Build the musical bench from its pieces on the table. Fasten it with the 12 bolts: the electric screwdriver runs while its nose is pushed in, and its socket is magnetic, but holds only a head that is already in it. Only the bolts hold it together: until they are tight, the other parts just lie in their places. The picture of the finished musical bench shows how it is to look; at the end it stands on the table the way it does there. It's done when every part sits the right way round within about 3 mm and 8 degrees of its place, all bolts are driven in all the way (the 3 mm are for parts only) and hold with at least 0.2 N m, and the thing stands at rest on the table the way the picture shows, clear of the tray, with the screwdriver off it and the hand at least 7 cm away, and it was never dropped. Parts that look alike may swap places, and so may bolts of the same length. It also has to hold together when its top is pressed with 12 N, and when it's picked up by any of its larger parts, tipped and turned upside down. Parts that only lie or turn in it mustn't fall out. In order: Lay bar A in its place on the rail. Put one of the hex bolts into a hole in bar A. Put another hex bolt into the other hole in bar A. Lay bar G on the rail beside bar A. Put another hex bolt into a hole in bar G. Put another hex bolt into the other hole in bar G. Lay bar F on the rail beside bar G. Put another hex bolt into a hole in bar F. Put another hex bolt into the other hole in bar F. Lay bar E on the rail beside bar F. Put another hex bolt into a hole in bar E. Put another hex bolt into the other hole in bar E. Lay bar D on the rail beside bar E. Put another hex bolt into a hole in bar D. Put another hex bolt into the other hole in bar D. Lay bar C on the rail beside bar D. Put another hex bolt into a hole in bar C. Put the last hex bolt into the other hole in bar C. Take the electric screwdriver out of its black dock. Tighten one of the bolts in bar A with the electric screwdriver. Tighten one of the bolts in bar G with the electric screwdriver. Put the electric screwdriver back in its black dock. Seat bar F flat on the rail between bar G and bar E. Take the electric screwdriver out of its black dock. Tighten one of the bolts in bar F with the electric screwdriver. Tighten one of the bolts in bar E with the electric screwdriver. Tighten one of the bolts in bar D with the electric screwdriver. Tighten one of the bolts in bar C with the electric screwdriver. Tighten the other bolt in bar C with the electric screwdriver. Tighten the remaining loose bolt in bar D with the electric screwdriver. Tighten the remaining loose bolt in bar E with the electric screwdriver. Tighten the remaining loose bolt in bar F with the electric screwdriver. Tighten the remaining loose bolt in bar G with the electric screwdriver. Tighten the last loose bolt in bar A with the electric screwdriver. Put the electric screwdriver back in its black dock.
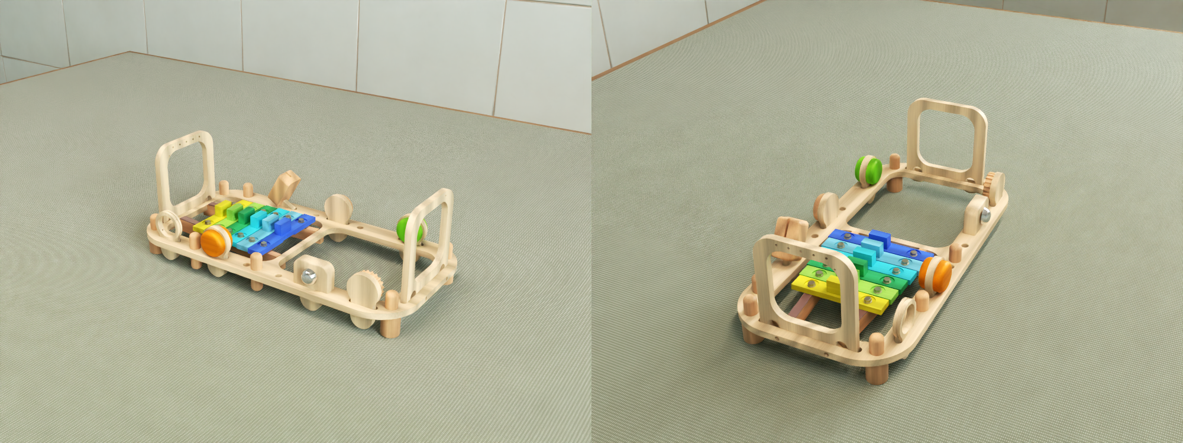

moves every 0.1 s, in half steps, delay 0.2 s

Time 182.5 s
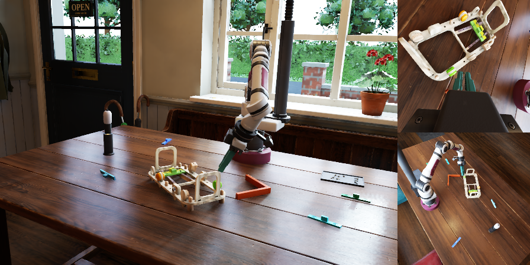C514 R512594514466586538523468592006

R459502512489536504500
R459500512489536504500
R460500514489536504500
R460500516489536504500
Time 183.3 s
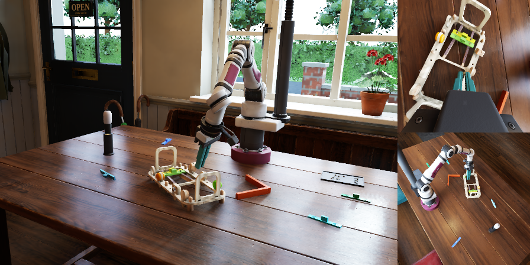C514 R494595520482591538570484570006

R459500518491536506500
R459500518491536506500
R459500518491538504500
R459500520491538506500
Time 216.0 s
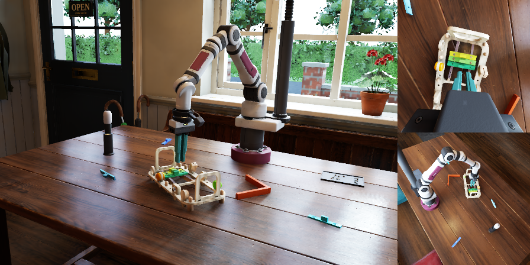C514 R481595532496600508577499564009

R533500494513464502500
R531500494511464502500
R529502494511464502500
R529502494513464502500
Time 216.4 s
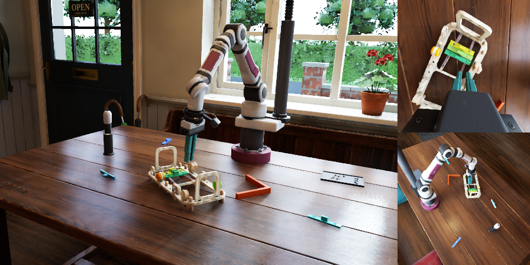C514 R488594531491598515558493581009

R529500494513462502500
R529500494513462502500
R528500497513464502500
R528500497513464502500
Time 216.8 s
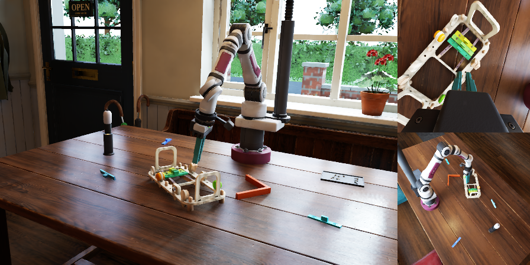C514 R495594530484597520534487593009

R526500495511464502500
R525500493511464502500
R527500493513464502500
R525500491513464502500
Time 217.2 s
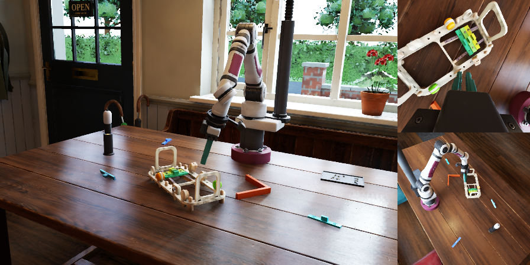C514 R500594529476594522508479597009

R525502491513464502500
R525502493511464502500
R525500493511464504500
R523500494513464504500
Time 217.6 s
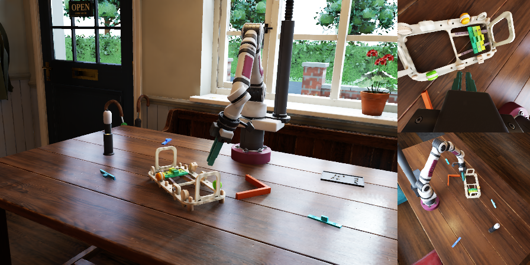C514 R507594527467591523480469593009

R523502494513464504500
R523502492513464502500
R525502491513464502500
R525502491513464504500
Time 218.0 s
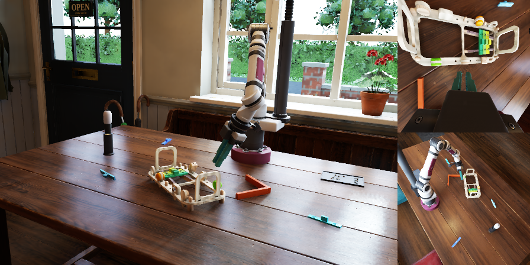C514 R512595526458588521457460581009

R525504491511464506500
R524504489511464504500
R526502489513466504500
R526502489513466506500
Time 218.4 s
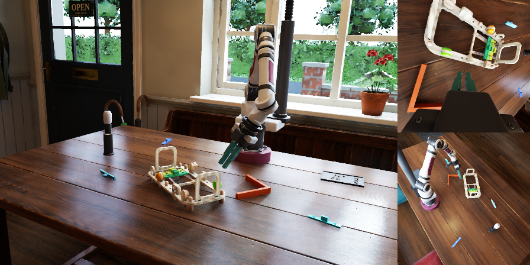C514 R516595524451585517441453565009

R528502489513464506500
R528502489513464504500
R529502491511464504500
R527502491511464506500
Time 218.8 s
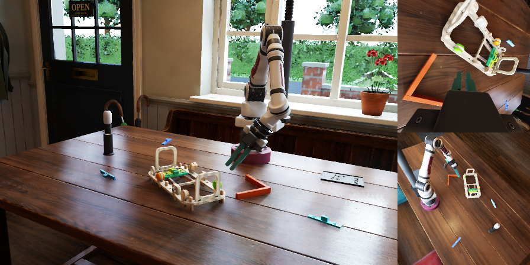C514 R522596522444582511429445543009

R529500491513464506500
R531500490513464506500
R531500490512466508500
R532500488512464508500
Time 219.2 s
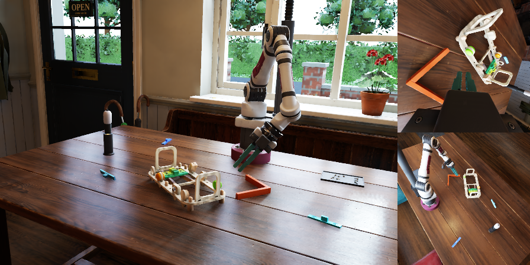C514 R529596519438579502422439515009

R532502488512464508500
R535502489512464508500
R535502491514466508500
R535502489514466508500
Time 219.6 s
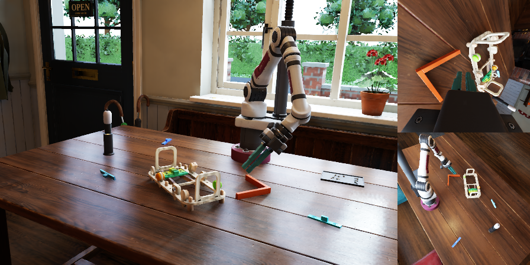C514 R536596517434575491426433489009

R537502489512464508500
R537502491512464508500
R537502493512464508500
R537500493510466510500
